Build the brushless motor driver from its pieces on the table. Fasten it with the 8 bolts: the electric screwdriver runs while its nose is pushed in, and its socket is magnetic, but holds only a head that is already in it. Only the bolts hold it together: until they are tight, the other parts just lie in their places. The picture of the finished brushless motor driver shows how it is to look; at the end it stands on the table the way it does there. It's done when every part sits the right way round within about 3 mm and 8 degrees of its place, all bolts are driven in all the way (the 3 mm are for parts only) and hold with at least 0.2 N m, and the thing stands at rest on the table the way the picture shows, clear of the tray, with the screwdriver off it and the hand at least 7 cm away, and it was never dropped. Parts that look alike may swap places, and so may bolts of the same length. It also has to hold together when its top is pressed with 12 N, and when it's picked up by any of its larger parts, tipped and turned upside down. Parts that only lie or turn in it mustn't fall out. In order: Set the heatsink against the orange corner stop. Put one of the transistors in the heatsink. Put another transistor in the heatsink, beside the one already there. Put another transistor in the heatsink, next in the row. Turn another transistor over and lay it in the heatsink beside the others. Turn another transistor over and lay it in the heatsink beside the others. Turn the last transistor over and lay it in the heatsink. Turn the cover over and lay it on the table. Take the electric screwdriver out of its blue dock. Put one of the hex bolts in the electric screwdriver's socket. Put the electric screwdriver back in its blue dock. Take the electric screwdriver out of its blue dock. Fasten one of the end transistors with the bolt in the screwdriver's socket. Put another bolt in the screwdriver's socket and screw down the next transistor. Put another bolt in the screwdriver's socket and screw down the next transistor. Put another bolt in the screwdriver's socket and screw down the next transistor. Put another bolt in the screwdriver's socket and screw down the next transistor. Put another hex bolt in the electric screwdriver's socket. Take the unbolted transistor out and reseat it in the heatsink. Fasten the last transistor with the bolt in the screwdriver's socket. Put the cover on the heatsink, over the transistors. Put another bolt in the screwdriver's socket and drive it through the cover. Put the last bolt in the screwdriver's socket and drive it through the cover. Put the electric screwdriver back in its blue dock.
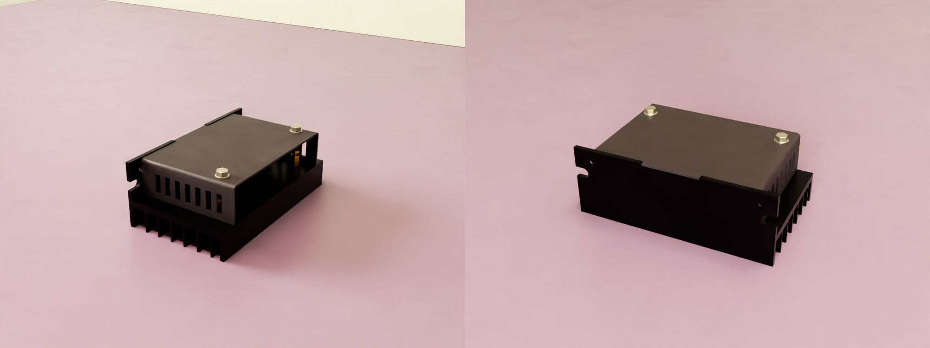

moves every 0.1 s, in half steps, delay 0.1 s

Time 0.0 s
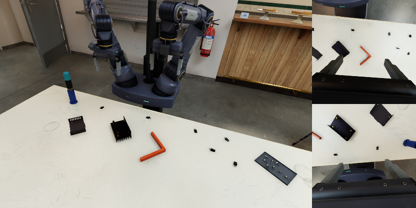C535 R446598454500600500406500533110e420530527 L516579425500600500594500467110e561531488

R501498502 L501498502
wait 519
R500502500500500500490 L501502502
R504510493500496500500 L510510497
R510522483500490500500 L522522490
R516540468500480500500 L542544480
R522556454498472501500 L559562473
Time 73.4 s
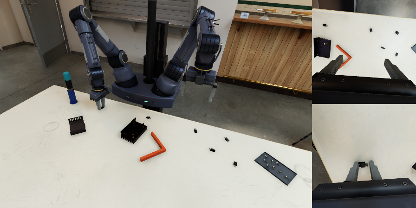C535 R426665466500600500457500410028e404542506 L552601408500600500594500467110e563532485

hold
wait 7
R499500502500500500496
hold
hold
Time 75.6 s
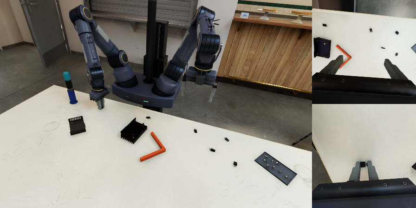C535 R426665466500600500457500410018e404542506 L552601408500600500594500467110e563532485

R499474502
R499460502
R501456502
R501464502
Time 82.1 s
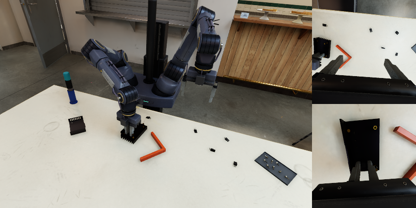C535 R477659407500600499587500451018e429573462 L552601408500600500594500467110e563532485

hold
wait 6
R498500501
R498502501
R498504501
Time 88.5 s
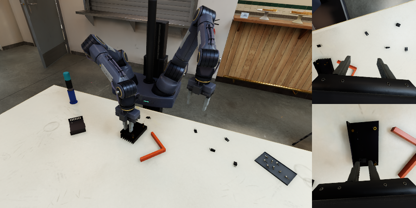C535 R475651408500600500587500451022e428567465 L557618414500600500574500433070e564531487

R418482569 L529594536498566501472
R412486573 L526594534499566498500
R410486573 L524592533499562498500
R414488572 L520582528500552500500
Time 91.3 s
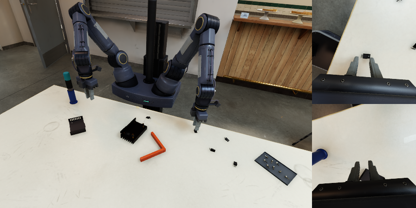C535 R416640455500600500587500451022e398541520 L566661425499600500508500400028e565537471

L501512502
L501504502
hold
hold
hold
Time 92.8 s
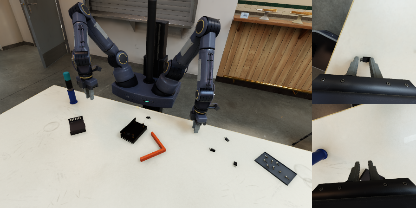C535 R416640455500600500587500451022e398541520 L566665425499600500508500400028e565539466

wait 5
L501500502500500500496
hold
hold
L499498502500500500496
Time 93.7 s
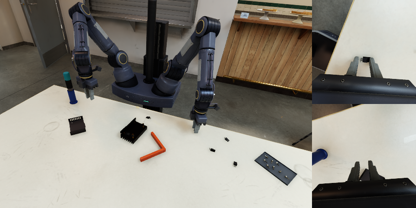C535 R416640455500600500587500451022e398541520 L566665425499600500508500400028e565539466

hold
L500500500500500500496
hold
L500500500500500500496
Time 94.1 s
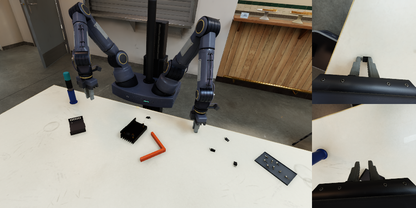C535 R416640455500600500587500451022e398541520 L566665425499600500508500400018e565539466

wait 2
L501496502
L501488502
L499476502
L499460502
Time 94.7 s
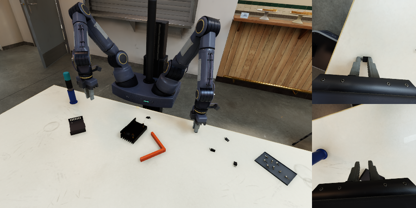C535 R416640455500600500587500451022e398541520 L566664425499600500508500400018e565539467

L498454501
L500464500
L501478502
L501490502
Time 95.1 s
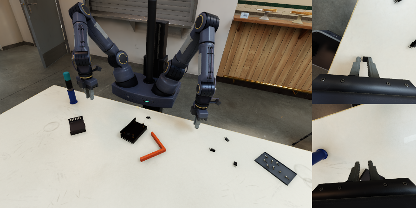C535 R416640455500600500587500451022e398541520 L566657425500600500508500400018e565536474

hold
hold
hold
hold
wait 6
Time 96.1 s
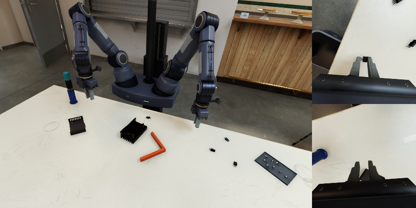C535 R416640455500600500587500451022e398541520 L566655425499600500508500400018e565535475

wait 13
L501496502
L499488502
L496478501499502498500
L481470497499512498500
L459468493500526500500
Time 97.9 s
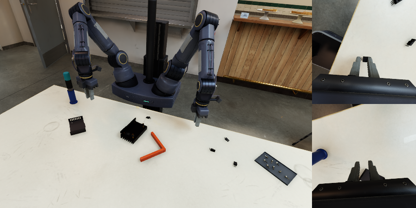C535 R416640455500600500587500451022e398541520 L566653425500600500507500400018e565535476

L435478489500546500500
L415488487498562501500
L405496487500570500500
L401498488500572500500
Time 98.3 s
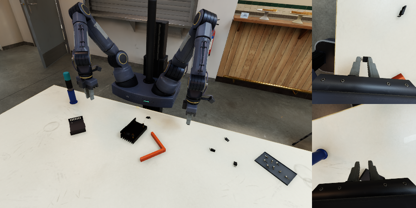C535 R416640455500600500587500451022e398541520 L551648422500600499471500404018e563534477

L401498488500570500500
L401498486498570501500
L400498485498570501500
L401500486500570500500
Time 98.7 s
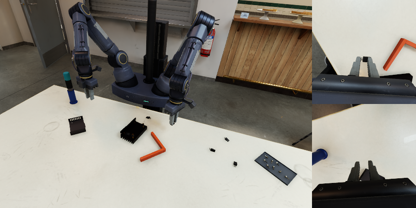C535 R416640455500600500587500451022e398541520 L533648420501600499432500426018e559535470

L403500488500570500500
L402498484500570500500
L404498483500568500500
L404500483499568498500
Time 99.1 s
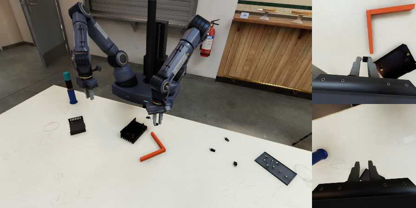C535 R416640455500600500587500451022e398541520 L510648416501600499403501475018e553539461

L402502484499570498500
L400502485500570500500
L407502487500568500500
L421502487500560500500
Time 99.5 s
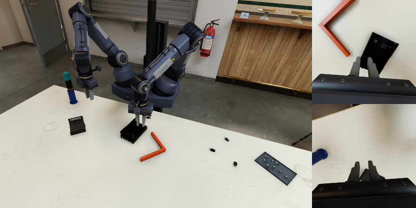C535 R416640455500600500587500451022e398541520 L489649412502600499403502526018e543545450

L446504492500540500500
L470506496498520501500
L489502499
hold
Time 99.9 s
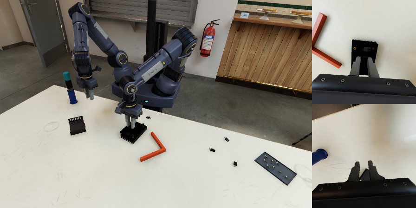C535 R416640455500600500587500451022e398541520 L479650411502600498413503549018e536550444

hold
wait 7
L501500502
L501506502
L501514502502502499500
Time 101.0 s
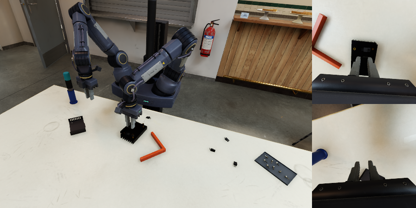C535 R416640455500600500587500451022e398541520 L479650411502600498413503549018e536550444

L501526502
L501532502
L503528503
L503520503
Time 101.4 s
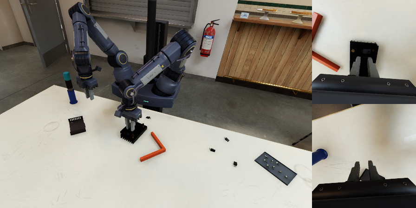C535 R416640455500600500587500451022e398541520 L478655411502600499413503550018e534552442

hold
L500502500
L500498500
hold
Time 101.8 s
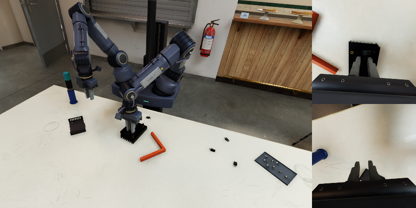C535 R416640455500600500587500451022e398541520 L479658411502600499413502550018e534553441

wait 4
L501500502
L501504502
L501506502
L502506501
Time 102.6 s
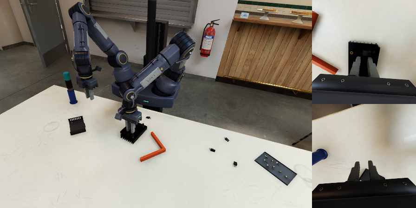C535 R416640455500600500587500451022e398541520 L479658411502600499413502550018e534553441

L502506501
L501506502
L501504502
L501498502
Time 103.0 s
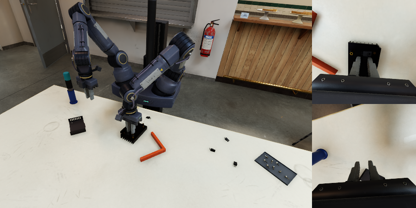C535 R416640455500600500587500451022e398541520 L479659411502600499413503549018e533554441

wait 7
L500500500
hold
L500502500
L501504502
hold
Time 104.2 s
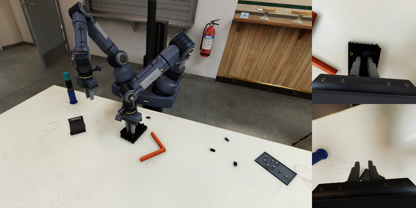C535 R416640455500600500587500451022e398541520 L479659411502600499413503549018e533554441

L501502502
hold
hold
hold
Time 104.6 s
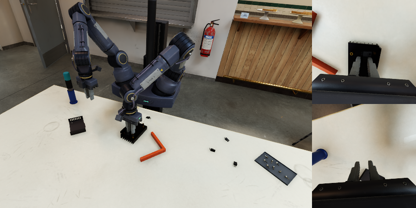C535 R416640455500600500587500451022e398541520 L479659411502600499413502549018e533554440

hold
hold
hold
hold
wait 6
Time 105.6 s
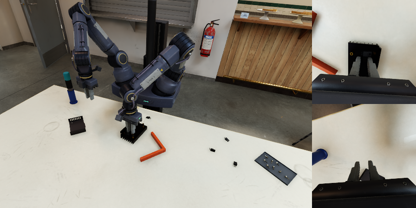C535 R416640455500600500587500451022e398541520 L479659411502600499413502549018e533554440

hold
hold
hold
hold
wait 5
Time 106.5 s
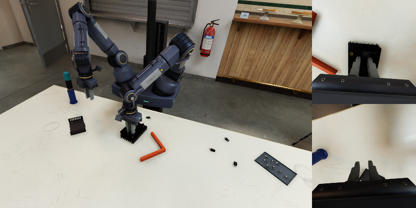C535 R416640455500600500587500451022e398541520 L479659411502600499413502549018e533554440

hold
hold
hold
hold
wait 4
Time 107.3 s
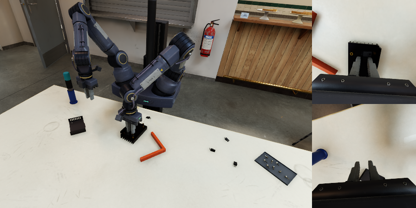C535 R416640455500600500587500451022e398541520 L479659411502600499413502549018e533554440

hold
hold
hold
hold
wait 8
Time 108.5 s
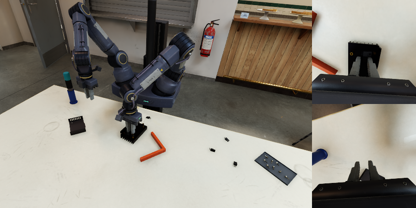C535 R416640455500600500587500451022e398541520 L479659411502600499413502549018e533554440

hold
L501500502500500500515
L501500502500500500504
L501498502
L500494500
L500480500
L500464500
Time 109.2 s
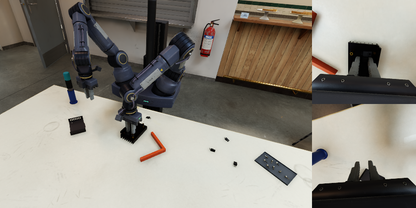C535 R416640455500600500587500451022e398541520 L479659411502600499413503549027e533554441

L508454500499494502506
L520454498499486502500
L540464495500468500500
L558482492500448500500
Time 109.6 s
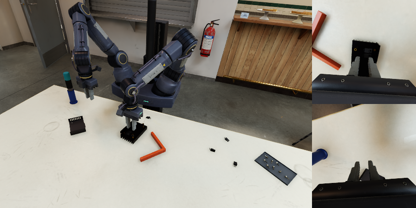C535 R416640455500600500587500451022e398541520 L480652410501600498412502547022e537550444

L570494489500434500500
L575498487501430502500
L575500485499430502500
L573502486498430501500
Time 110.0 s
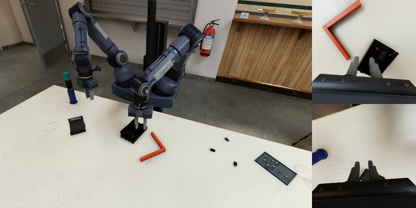C535 R416640455500600500587500451022e398541520 L494649408501600499400501504028e543546449

L573502486500430500500
L572500490500432500500
L574500490498432501500
L574498490498432501500
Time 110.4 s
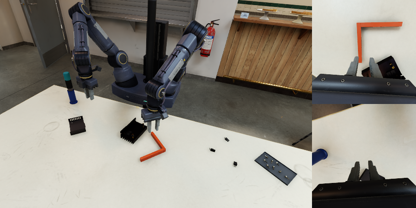C535 R416640455500600500587500451022e398541520 L509649405501600499411501454028e549543453

L575498487501430502500
L571498488501432502500
L575498487500430500500
L575498487500430500500
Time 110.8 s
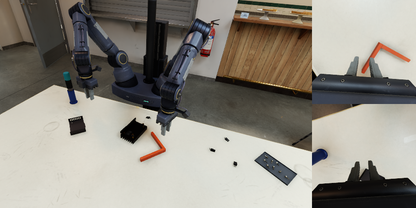C535 R416640455500600500587500451022e398541520 L524649402500600499444499417028e553541457

L575498485500430500500
L575498485500430500500
L575500487500432500500
L577500487498430501500
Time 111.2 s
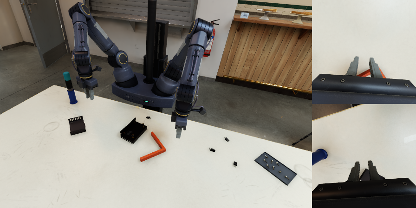C535 R416640455500600500587500451022e398541520 L540649399500600499491500400028e556541458

L577500487498430501500
L571500488500432500500
L573500488500430500500
L573500486500430500500
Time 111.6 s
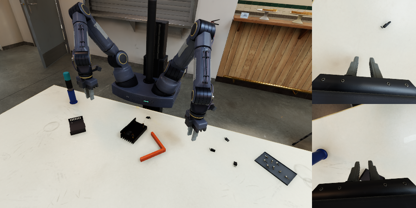C535 R416640455500600500587500451022e398541520 L555649396500600499541499409028e558542458

L571502488500432500500
L571502488500432500500
L570506489500434500500
L559512489500444500500
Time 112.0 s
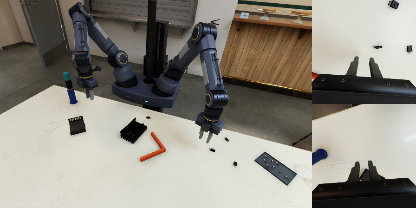C535 R416640455500600500587500451022e398541520 L571650393500600499580500440028e560544455

L540516493500462500500
L520516496500482500500
L506510500
L501504502
